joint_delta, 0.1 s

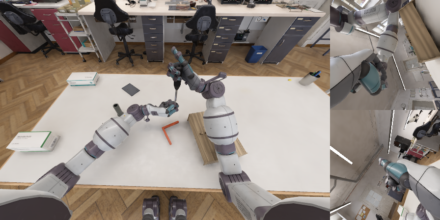R joints 32 13 -8 114 111 -61 32, 551 8 438, -50 82 28, 87 47 16, 0, tips 86 116 98, 31 46 90, 7 37 75. L joints 34 32 -39 102 -34 48 3, 593 -55 209, 64 -76 10, 73 57 -37, 0, tips 24 -50 133, 28 -66 135, 9 -56 78. Torso joints 512. Base. Camera 166 2 714, 59 1 -81, 2 -100 0

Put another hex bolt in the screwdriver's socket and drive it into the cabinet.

R500502499502498499500500t497502501i500501495m501504498 L523500489478515542524500t501497498i501502498m500500500 B500500500
